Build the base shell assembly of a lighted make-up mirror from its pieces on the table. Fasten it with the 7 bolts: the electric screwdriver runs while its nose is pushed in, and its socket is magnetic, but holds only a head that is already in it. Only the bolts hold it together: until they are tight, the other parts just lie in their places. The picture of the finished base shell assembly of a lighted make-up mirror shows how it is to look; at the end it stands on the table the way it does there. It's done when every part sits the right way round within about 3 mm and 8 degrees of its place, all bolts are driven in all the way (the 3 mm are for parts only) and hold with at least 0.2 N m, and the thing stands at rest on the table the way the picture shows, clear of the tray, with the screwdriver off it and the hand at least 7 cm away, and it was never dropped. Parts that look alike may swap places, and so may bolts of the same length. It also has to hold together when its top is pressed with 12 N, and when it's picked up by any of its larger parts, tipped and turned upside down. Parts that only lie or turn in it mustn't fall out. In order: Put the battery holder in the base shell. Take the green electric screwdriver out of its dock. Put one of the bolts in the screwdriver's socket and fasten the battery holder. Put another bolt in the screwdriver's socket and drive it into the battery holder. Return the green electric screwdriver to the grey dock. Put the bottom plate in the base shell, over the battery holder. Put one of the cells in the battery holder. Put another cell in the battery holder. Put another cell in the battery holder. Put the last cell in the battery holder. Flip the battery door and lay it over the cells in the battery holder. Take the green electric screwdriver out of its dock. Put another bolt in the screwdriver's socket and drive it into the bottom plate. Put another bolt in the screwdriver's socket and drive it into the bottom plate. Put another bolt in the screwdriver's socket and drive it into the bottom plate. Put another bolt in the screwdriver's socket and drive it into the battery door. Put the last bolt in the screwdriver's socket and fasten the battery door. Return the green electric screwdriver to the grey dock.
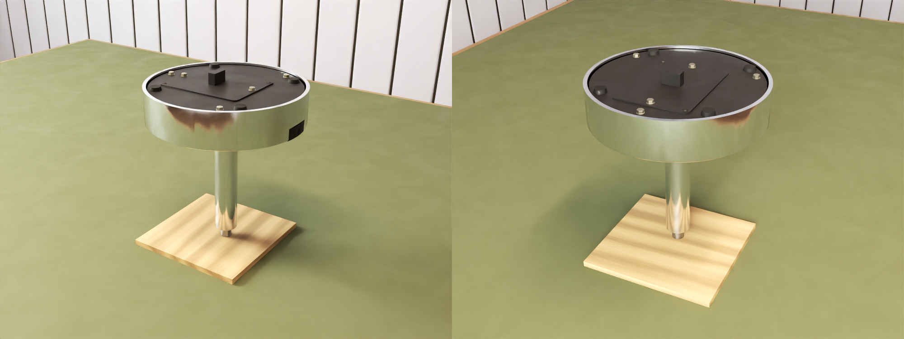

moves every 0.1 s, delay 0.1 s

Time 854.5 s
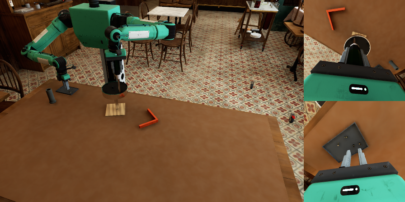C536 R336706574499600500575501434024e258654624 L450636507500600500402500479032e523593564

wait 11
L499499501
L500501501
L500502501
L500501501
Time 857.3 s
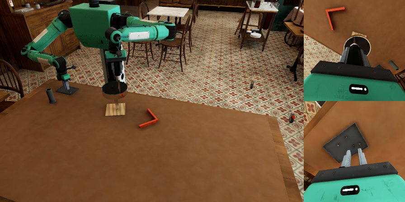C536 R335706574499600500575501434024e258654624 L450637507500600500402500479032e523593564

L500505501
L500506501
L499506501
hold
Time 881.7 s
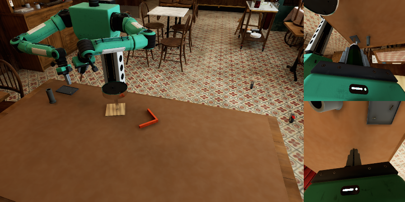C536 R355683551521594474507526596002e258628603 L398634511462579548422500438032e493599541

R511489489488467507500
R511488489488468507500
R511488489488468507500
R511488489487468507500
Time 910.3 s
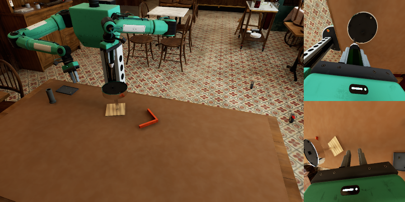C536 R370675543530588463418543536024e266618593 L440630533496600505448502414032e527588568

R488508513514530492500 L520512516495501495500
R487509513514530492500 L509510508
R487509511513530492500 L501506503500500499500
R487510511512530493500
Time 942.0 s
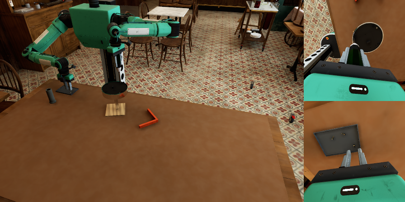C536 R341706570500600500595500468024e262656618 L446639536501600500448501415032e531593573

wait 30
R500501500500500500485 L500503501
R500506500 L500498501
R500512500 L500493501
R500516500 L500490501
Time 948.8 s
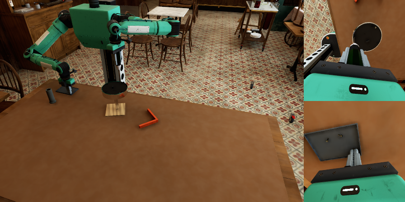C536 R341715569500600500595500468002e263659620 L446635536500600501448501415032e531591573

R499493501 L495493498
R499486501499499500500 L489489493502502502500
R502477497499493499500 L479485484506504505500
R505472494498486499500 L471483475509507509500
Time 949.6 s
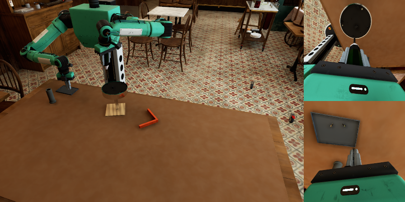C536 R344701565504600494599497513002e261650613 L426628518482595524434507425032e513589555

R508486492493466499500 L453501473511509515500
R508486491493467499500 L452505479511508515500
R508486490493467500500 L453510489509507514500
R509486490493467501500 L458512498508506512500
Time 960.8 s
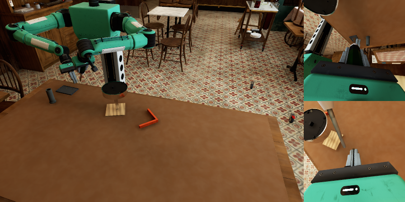C536 R378664524539578451421500438002e272602585 L397634510462579548422500437032e492597541

R508499507 L500498501505491494500
R512500509 L499498501505490494500
R513499508499500500500 L499498501504492495500
R510498505
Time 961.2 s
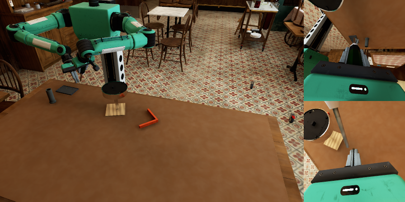C536 R382664527539578450421500438002e275603583 L397634510462579548431510428032e492596541

R505497502
R501497501 L500498502500499500500
hold
hold
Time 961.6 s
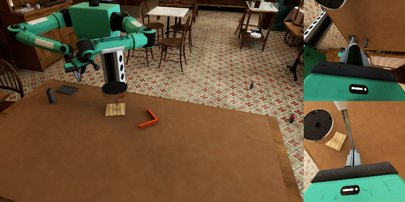C536 R384664527539578450421499438002e276603583 L398634510462579548433512427032e492596541

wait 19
R500499502
hold
R500498502
hold
R500497500
R501496500
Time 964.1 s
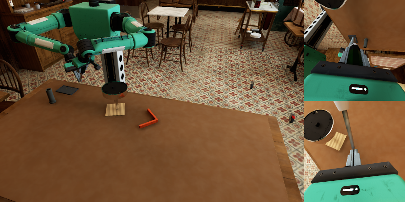C536 R384663527539578450421499438002e276603583 L398634510462579548433512427032e492596541

hold
hold
R499499501
hold
hold
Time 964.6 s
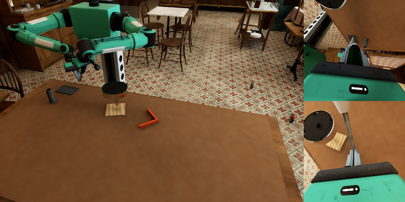C536 R385663527539578450421499438002e276603582 L398634510461579548433512427032e492596541

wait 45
R500499501500500499515
R500499501500500499510
hold
hold
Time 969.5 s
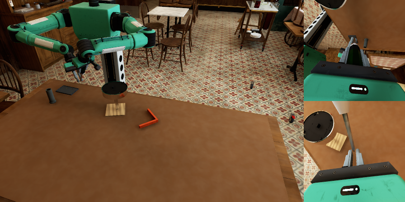C536 R385663526539577450421500438012e276603583 L398634510462579548433512427032e492596541

R498502503 L501495500
R495506506 L504490498499500500500
R490510513502502500512 L512488500495500496500
R482512521505506499500 L523490507487500490500
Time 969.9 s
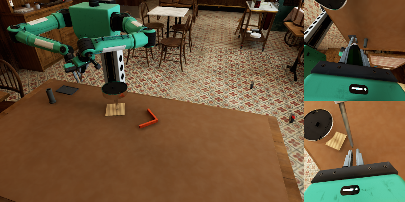C536 R383666529539578451421500439016e274604584 L400632509463581546433511426032e494594542

R475514530510512497500 L533493514480500484500
R470515537515518496500 L539496519476500480500
R468517539519522496500 L538500519476500480500e523479517
R467519538519524496500 L534505517479501482500
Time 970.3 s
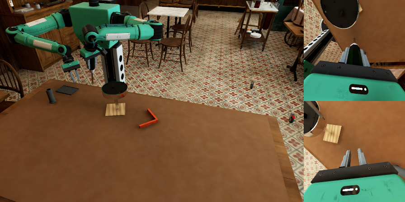C536 R371672543532585459409515461024e265609591 L416631516487598515436503424032e505585549

R466520536518525497500 L523508513485501487500
R465522537518526498500 L511510508493500494500
R465522538518526499500 L502507504498500498500
R466523538517526500500e483509521
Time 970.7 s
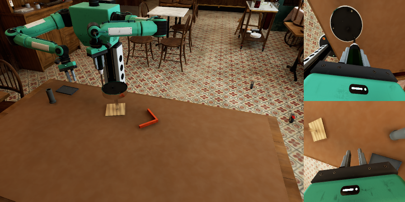C536 R356682558522594472403524503024e256615601 L422635519499600501435500424032e509584552

R466523538515527502500
R466522538514527503500
R468523538514528503500
R470526535513528504500
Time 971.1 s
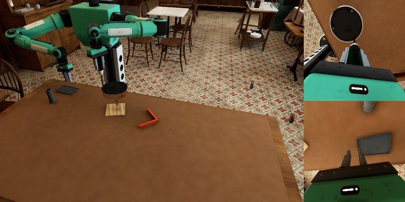C536 R340693576509599488415514551024e250620611 L422635519499600501435500424032e509585552

R472528532512526505500
R476528528510524506500
R481523522507518505500
R488516515504510503500
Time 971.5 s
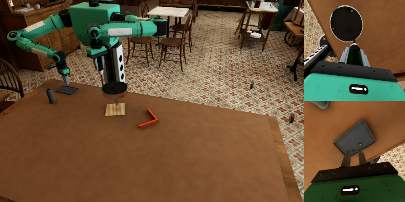C536 R332703586501600499433501574024e247626618 L422635519499600501435500424032e509585552

R493508508
R497503504
R500500501500500500500
hold
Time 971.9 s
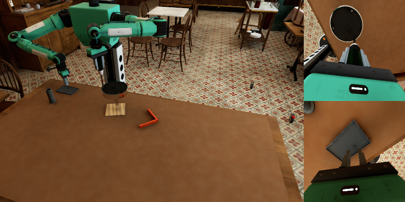C536 R330706587500600500435500576024e246627620 L422635519499600501435500424032e509585552

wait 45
L500498501
L501499500
L501500500
hold
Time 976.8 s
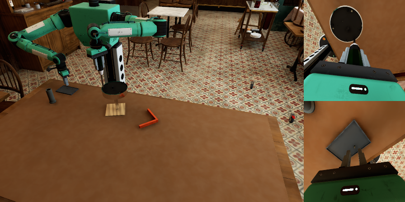C536 R330706587500600500435500576024e246627620 L422636519499600501435500424032e509585552

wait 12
L500499501
L501502501
L501503501
hold
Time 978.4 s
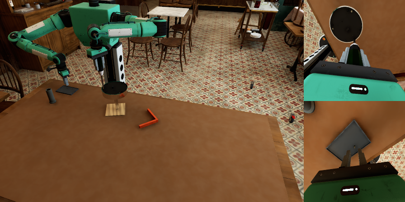C536 R330706587500600500435500576024e246627620 L422637518499600501435500424032e509585552

L500498501
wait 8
L500499501
L500501500
L500503500
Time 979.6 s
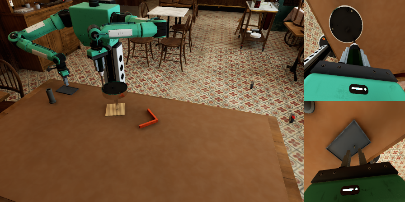C536 R330706587500600500435500576024e246627620 L422637518499600501435500424032e509586552

R500500501 L500505500
L500505501
L500506501
hold
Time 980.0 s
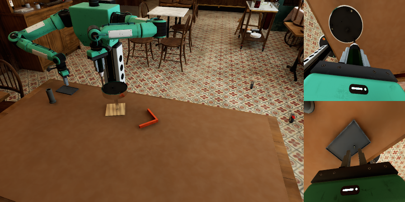C536 R330706587500600500435500576024e246627620 L422638518499600502435501424032e509586552

L501506500
hold
L500506501
hold
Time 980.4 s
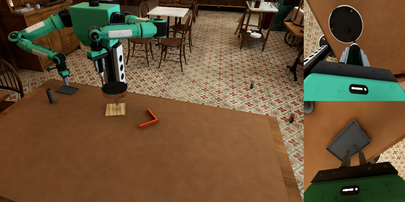C536 R330706588500600500435500576024e246627620 L422638518499600502435501424032e509586552

hold
L501506501
hold
hold
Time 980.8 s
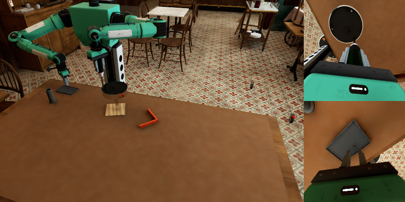C536 R330706587500600500435500576024e246627620 L422638518499600501435501424032e509586552

hold
hold
hold
hold
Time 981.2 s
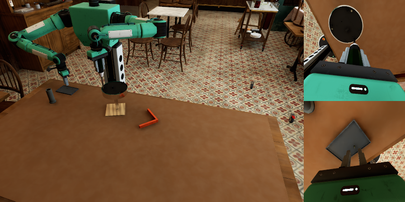C536 R330706587500600500435500576024e246627620 L422638518499600501435500424032e509586552

L500506501
hold
hold
L501505502500500500500
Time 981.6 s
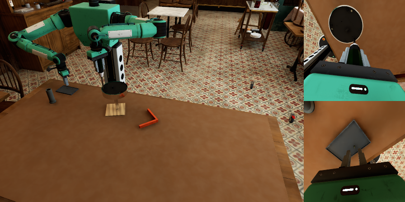C536 R330706587500600500435500576024e246627620 L422639518500600501435501424032e509586552

hold
L501505501
hold
hold
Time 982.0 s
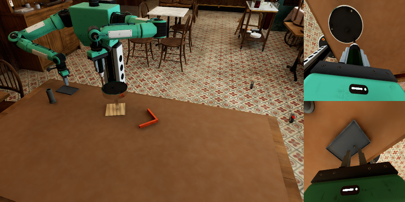C536 R330706587500600500435500576024e246627620 L422639518499600501435500424032e509586552

L501505501
hold
L501505501
hold
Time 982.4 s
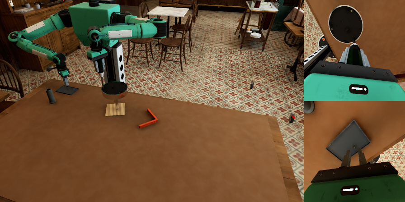C536 R330706587500600500435500576024e246627620 L422639518499600501435501424032e509586552

L500505501
hold
L500505501
hold
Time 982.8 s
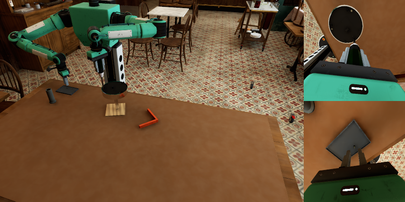C536 R330706587500600500435500576024e246627620 L422639518500600501435501424032e509586552

hold
hold
hold
hold
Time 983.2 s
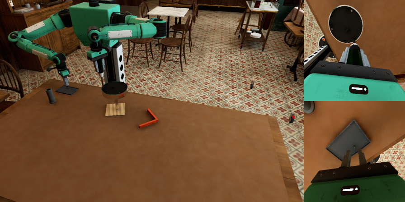C536 R330706587500600500435500576024e246627620 L422639518500600501435501424032e509586552

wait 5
L501504501
L501501501
L502498501
L501497501
L501497502
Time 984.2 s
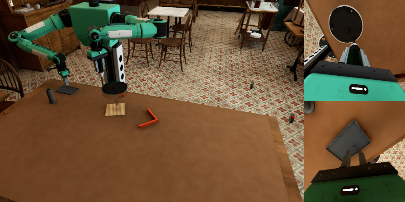C536 R330706587500600500435500576024e246627620 L422638518499600501435501424032e509586552

hold
hold
hold
hold
hold
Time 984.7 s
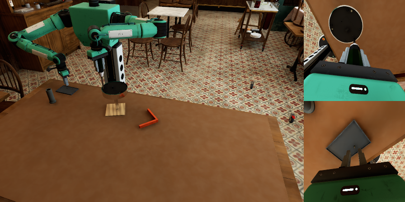C536 R330706587500600500435500576024e246627620 L422638518499600501435500424032e509586552

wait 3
L500497501
L500496501
L500495501
L500494502e498495499
L500493502
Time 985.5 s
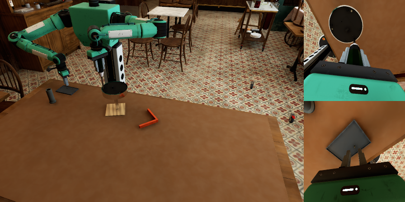C536 R330706587500600500435499576024e246627620 L422637518499600502435501424032e509585552

L500495502
L500496501
hold
L500497501
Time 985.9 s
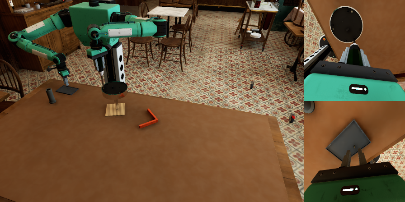C536 R330706587500600500435499576024e246627620 L422636518500600501435501424032e509585552

hold
hold
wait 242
R500503501500503500487 L499497501
R499509501500507500500 L499496501
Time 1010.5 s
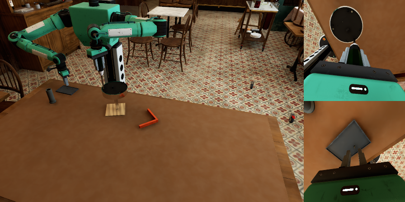C536 R330706587500600500436499577020e246627620 L422636518500600501435501424032e509584552

R499514501500510500500 L500496501
R500516501500510500500
R501515502500508500500
R500512501
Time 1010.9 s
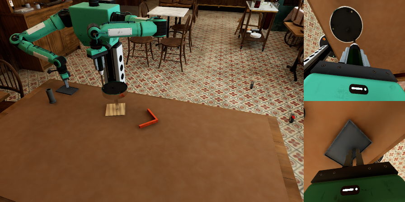C536 R330713587500600501447499585011e248632621 L422635518500600501435501424032e509584552

R500508501
hold
hold
R500500501499500500497
hold
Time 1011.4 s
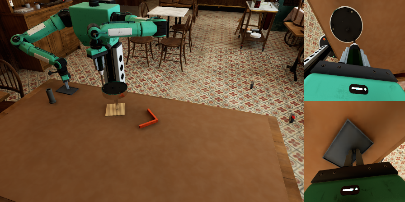C536 R330715587500600501448499585011e248633621 L422635518500600501435501424032e509584552

hold
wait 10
R498500501
R496500500
R495500499
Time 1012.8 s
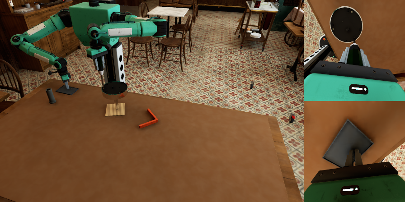C536 R329715587500600500448500585007e247633622 L422635518499600501435501424032e509584552

R496500498
hold
R499500500500500500503
hold
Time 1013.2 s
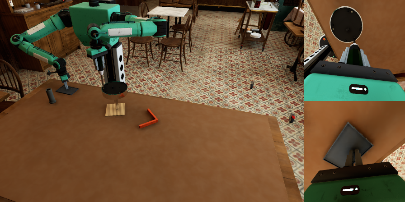C536 R328715587500600500448500585009e247632622 L422635518500600501435501424032e509584552

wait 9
R501500501
R503500503
R504501504
R504501505
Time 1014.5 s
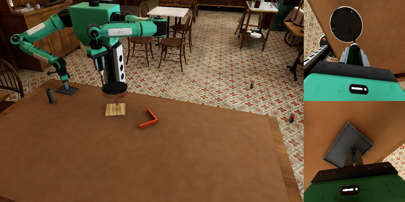C536 R329715587500600500448500586009e247632622 L422635518500600501435501424032e509584552

R503501505e502499497
hold
hold
R501501502500500500491
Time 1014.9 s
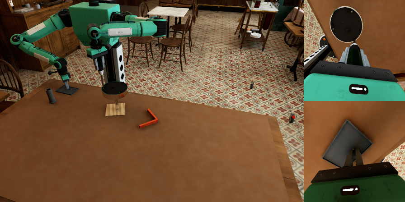C536 R329715588500600500448500585009e248632621 L422635518500600501435501424032e509584552

hold
hold
hold
hold
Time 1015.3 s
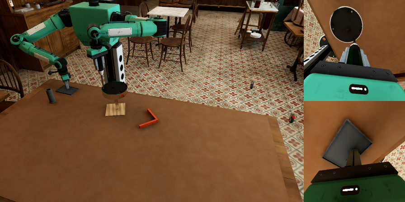C536 R330715588500600500448500585002e248632621 L422635518500600501435501424032e509584552

hold
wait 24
R500497501 L497496500501500501500
R500491501 L492494498503501503500
R503480496499497499500 L485493495507503507500
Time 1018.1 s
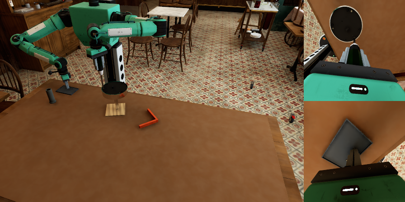C536 R330712588500600500448500585002e247632621 L420634517496600505434501425032e508584552

R508470489498493498500 L478493492512505511500
R514465480495485497500 L472495490517507515500
R520463472491476495500 L469497489520508519500
R524465467489470495500 L468498491519507520500
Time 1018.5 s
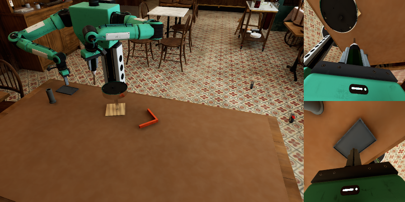C536 R335700580505600493431509572002e248625616 L409633513478594528427504431032e501589546

R526468465488469496500 L469499493517506519500
R527470464486470497500 L475500497512505514500
R529471462485470497500e512482477 L482501500507503509500
R530473462485470499500 L490499501503501504500e491503496
